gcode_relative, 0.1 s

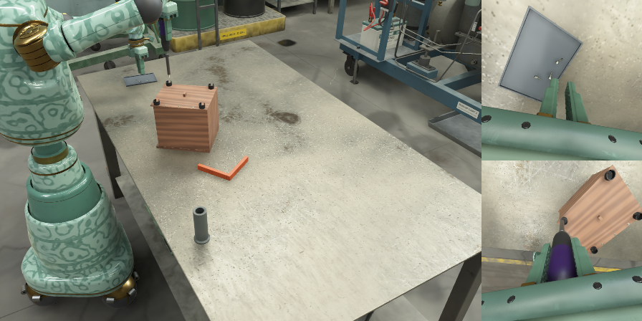R 482 -36 1136, -1 -1 -100, 34 -94 0, 30. L 484 389 824, -1 -11 -99, 18 -98 10, 13. Base. Camera 7 -1523 1711, 37 71 -59, 88 -47 -1

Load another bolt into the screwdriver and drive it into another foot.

T1 G91 G1 X0.0 Y0.0 Z0.0 A0.0 B0.0 C0.0 S0.0
T2 G91 G1 X0.1 Y2.7 Z-5.9 A1.4 B-0.1 C-0.9 S11.4
